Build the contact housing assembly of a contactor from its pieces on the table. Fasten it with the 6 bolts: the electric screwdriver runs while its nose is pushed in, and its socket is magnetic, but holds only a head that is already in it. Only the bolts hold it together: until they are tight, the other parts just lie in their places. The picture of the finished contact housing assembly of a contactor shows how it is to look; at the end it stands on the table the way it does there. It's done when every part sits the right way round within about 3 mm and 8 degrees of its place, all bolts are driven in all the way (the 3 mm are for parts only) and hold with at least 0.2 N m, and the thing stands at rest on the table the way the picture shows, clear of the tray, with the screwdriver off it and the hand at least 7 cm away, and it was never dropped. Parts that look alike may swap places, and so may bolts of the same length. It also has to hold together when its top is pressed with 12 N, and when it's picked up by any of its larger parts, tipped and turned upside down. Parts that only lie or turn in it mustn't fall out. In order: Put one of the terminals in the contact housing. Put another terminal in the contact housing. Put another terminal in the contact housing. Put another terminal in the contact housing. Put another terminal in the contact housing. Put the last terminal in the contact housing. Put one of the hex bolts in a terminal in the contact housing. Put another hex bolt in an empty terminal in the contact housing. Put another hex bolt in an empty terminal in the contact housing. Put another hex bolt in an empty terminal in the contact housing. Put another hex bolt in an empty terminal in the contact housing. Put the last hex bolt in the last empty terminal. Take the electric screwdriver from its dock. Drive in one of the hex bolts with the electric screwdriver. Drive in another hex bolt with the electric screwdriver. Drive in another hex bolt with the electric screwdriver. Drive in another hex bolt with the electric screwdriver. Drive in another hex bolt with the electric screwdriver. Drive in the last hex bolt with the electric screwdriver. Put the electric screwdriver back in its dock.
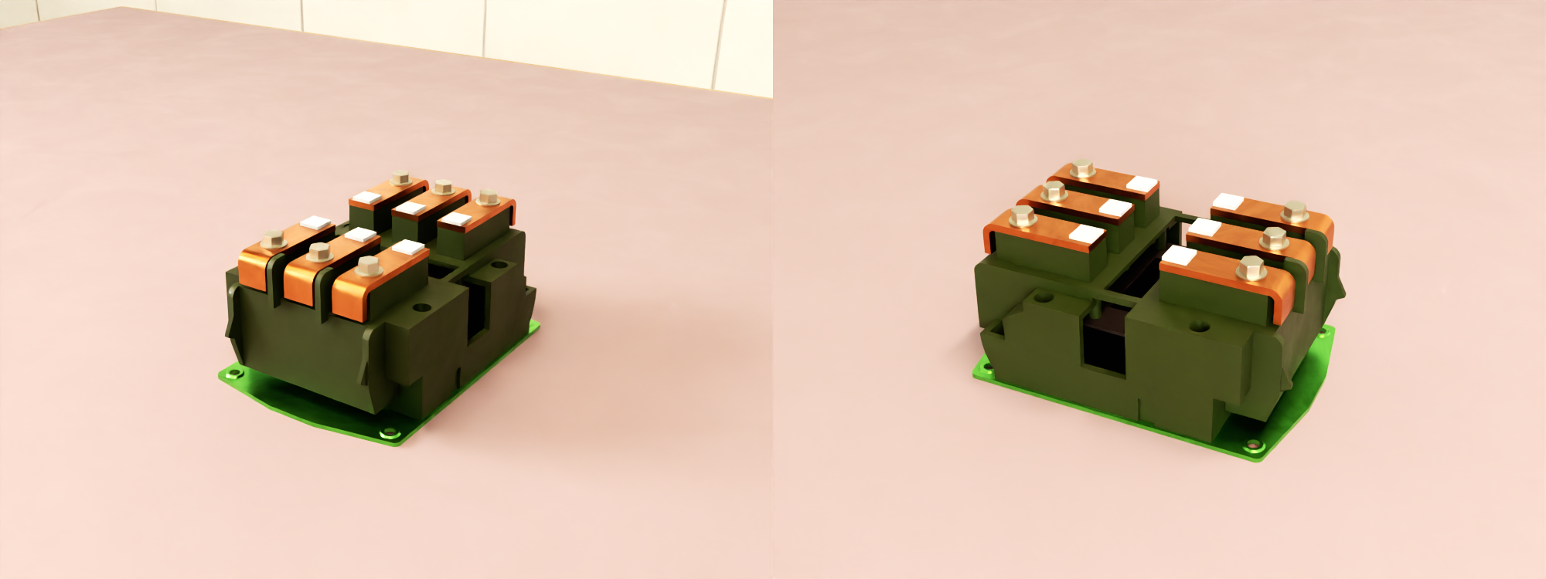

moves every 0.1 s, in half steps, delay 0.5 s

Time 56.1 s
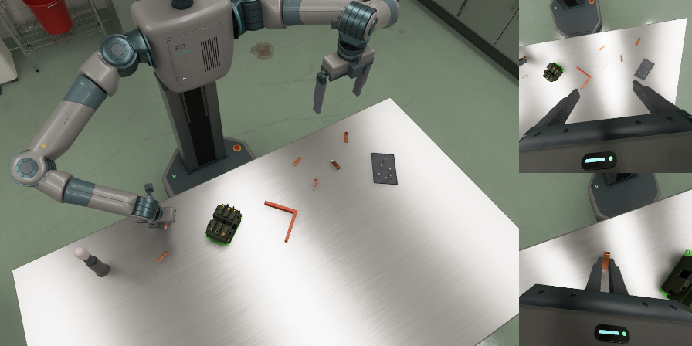C558 R412819393500597525600500502014e333727396 L557699435500600500588500548128e591670503

R610446515486524504500
R615452515486526504500
R619460515486524501500e616506459
R622472514486524501500
R625480513487524500500
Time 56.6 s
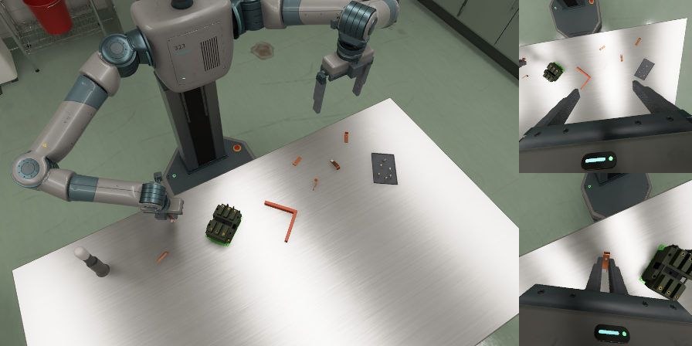C558 R426805394500598519600502492014e342726390 L557699435500600500588500548128e591670503

R625490513487524500500
R620496513487524500500
R594514512488518500500
R563528509491512500500
R529526505
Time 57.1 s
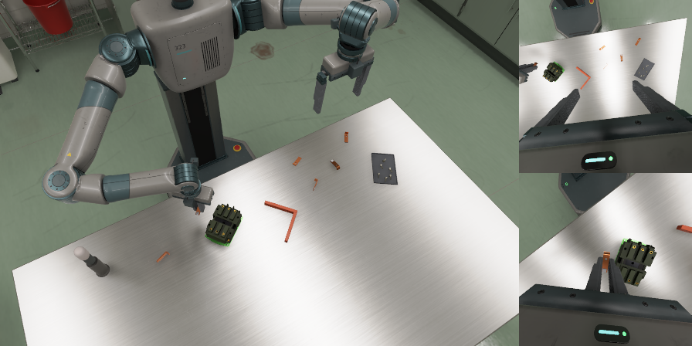C558 R452797397500600509596502473014e368728382 L557699435500600500588500548128e591670503

R510514503
hold
hold
hold
hold
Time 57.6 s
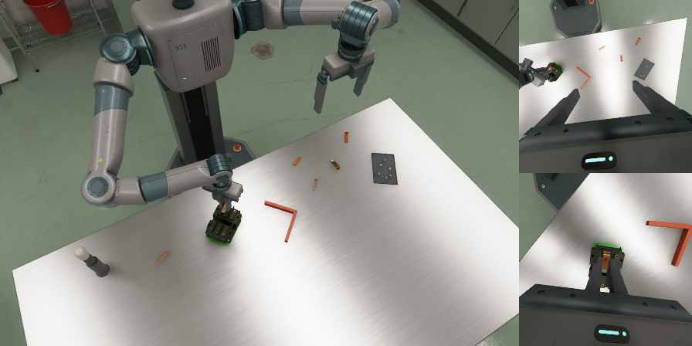C558 R471801399500600501592501461014e388732381 L557700435500600500588500548128e591670503

hold
hold
hold
hold
hold
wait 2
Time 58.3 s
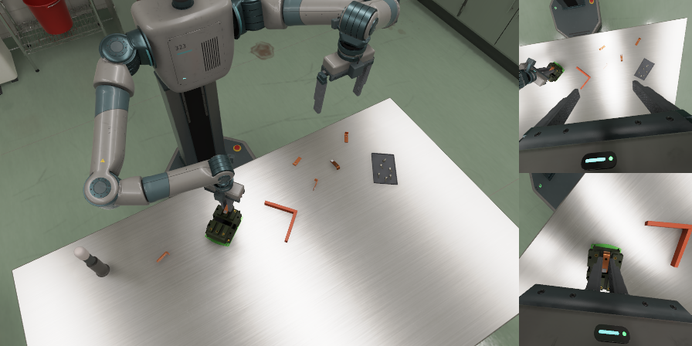C558 R472801399500600501592500461014e388733381 L557700435500600500588500548128e591670503

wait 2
R497502501500502500500
R497506501
R497512501502502501500
R499514502
R499514502
R499512502
R497510501499502502500
R497510501
R497510501
R498508499
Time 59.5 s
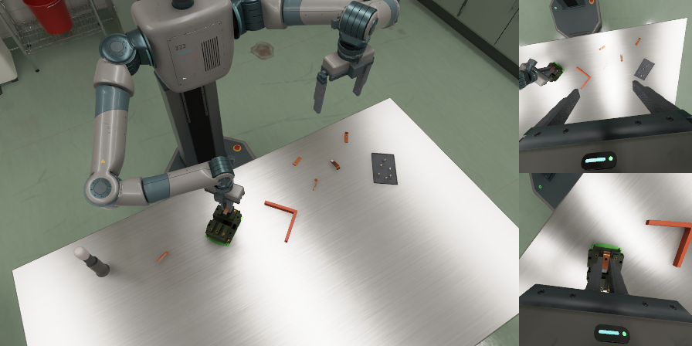C558 R471803399500600502592501460014e388734381 L557700435500600500588500548128e591670503

R498506499
R498504499
hold
hold
hold
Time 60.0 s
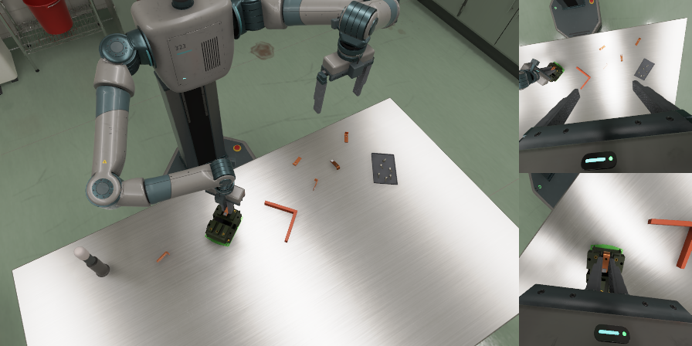C558 R471806399499600502591502459014e389735382 L557700435500600500588500548128e591670503

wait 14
R497500501500500500514
R497500501500500500505
R499498502500500500494
R497498501
R500498500500500500497
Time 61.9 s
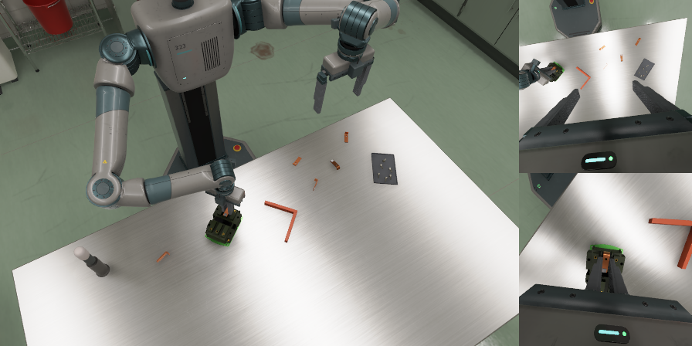C558 R471807399499600501591501459014e388735382 L557700435500600500588500548128e591670503

hold
hold
hold
hold
hold
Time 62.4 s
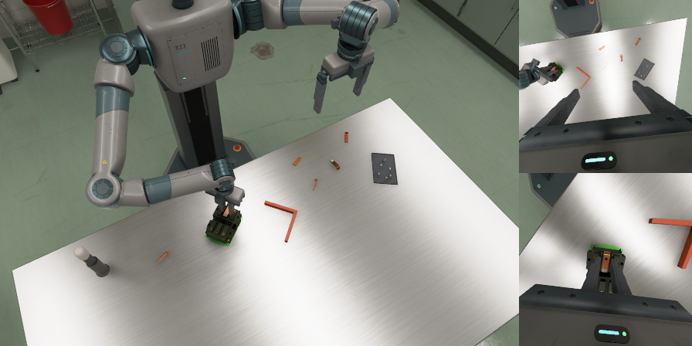C558 R471807399499600501591501459023e388735382 L557700435500600500588500548128e591670503

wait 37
L497500501500500500495
R496488503 L502516505498500499500e503500511
R496472503 L506538510498500499491e511496531
R489456496 L515566519496500498500e516492554
R475444487 L520590527495500497491e520494568
R450450470 L524606531493500496500e523512570
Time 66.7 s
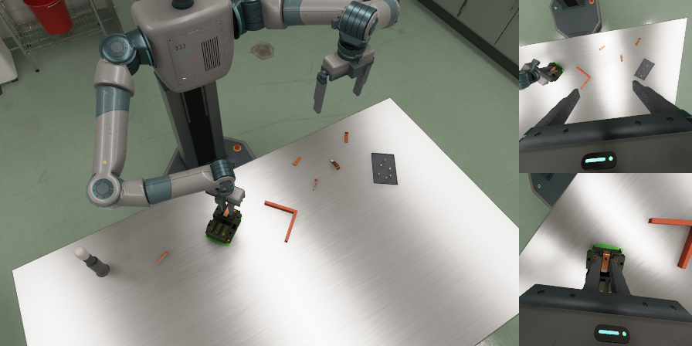C558 R471807399499600501591501459020e388735382 L557700435500600500588500548123e591670503

R428460452 L523612533493500496491
R409474441 L520614529493500496500
R404480434 L520616527493500496491
R399482434 L521616528493500496500e520560547
R399484434 L522614530493500496491
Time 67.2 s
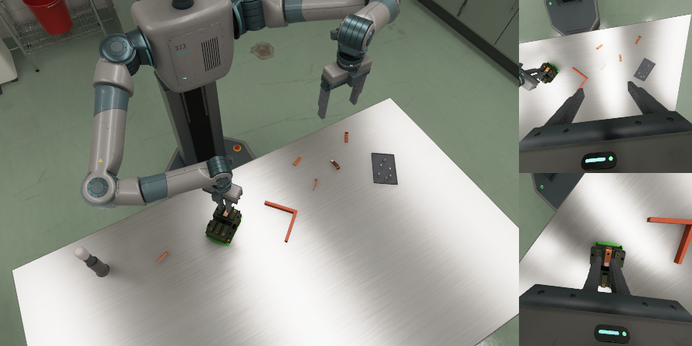C558 R468798396499600501591501459020e384730380 L561715439502600497588499548105e595669514

R399484435498500499500 L522612530493500496500
R399482435 L520614529493500496491
R398482437 L521614528493500496500
R399482435 L521614528493500496491e507550542
R400484436 L521614528493500496500
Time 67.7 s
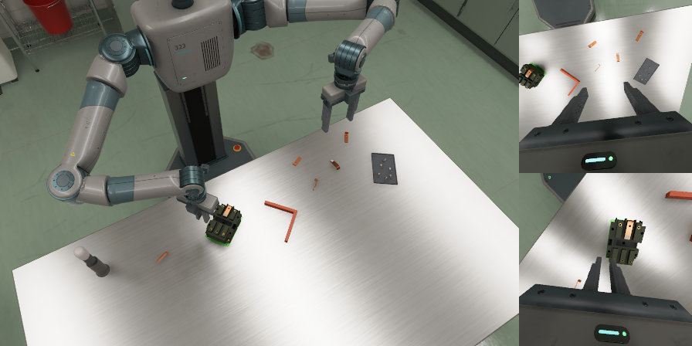C558 R447793382499600501591501459020e362724382 L566741445505600492588499548078e600682526

R402484437 L520614527493500496491
R412484445 L521614525493500496500
R426488455 L523614524493500496491
R452492471 L525614525493500496500
R476496485 L525616530493500496491e496540528
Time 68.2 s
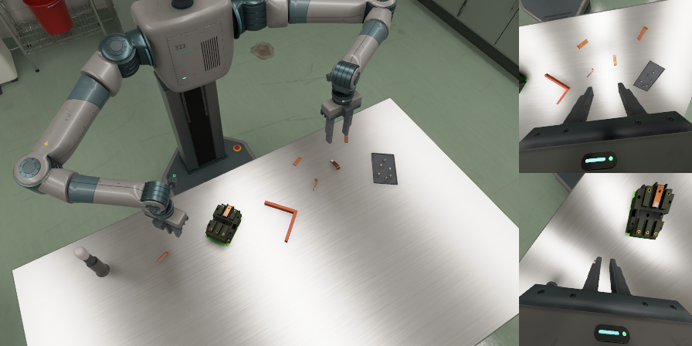C558 R425790368500600501591500459020e342718388 L571767451508599487588499548060e602694536

L525616530493500496500
L521614528493502496500
L515602522
L510582515495500497500
L505552507
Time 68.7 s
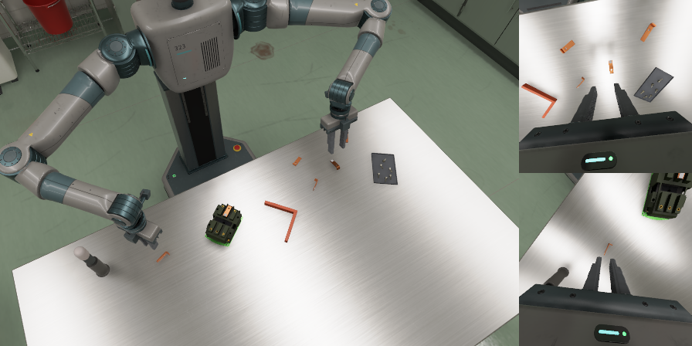C558 R411788358500600501591500459020e333714393 L576793456511598483587499548033e602705543

L500526504498500499503
hold
L499500502500500500496
L499498502
hold
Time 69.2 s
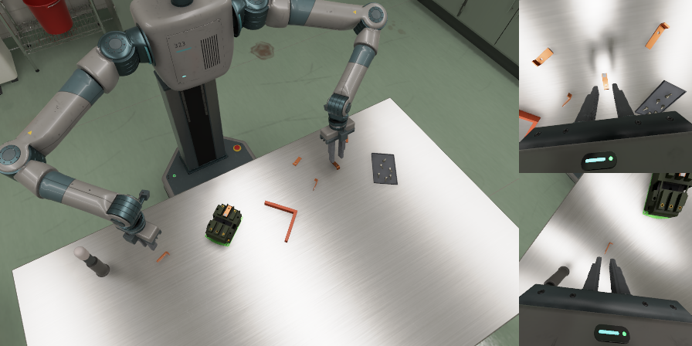C558 R411788358500600501591500459020e333713393 L579814460513597480588499548033e601712545

hold
hold
hold
hold
hold
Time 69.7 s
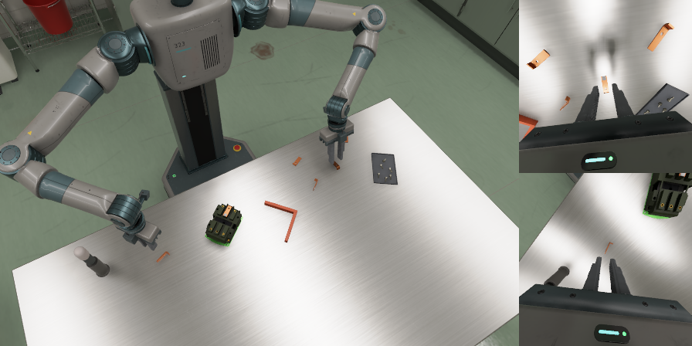C558 R411788358500600501591500459020e333713393 L579815460513597479588499548032e600713545

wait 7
L499498502500500500497
L500504500500500500507
L501512498499500502496
L502516496
L502518496499500502497
L501516498
L500514500
L499512502
L499510502
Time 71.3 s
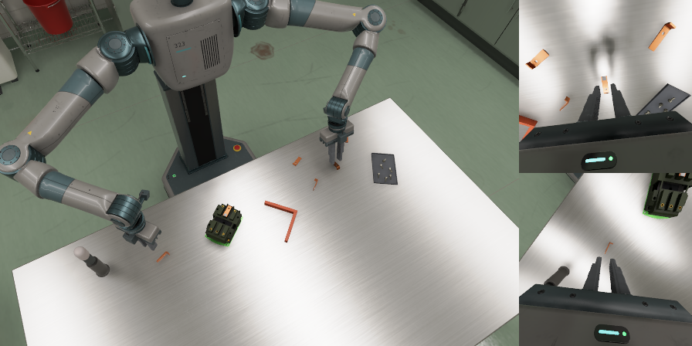C558 R411788358500600501591500459020e333713393 L580817460512597479588500548025e600714545

L499508502
L499506502498500499494
hold
L499500502500500500494
hold
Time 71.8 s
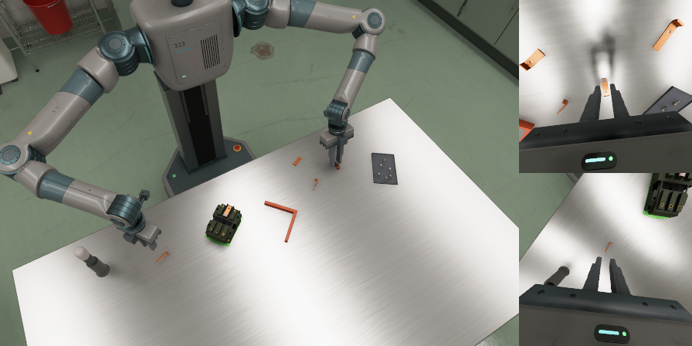C558 R411788358500600501591500459020e333713393 L580820459511597479588500548022e600715544

hold
hold
L499498502500500500495
hold
hold
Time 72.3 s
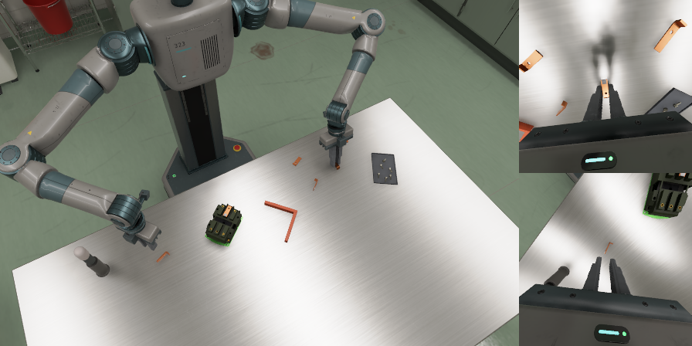C558 R411788358500600501591500459020e333713393 L580821459512597479588500548014e600716543

hold
Le490544522
hold
hold
L501498503498500499500
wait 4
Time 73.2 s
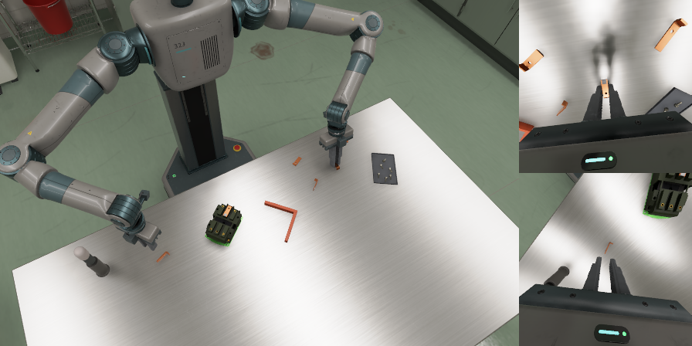C558 R411788358500600501591500459020e333714393 L580821459511597479588500548014e599721547

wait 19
L499486502
L499470502
L486454492501502498500
L469448481503506499500
L442452459504512500500
L421464445506518501500
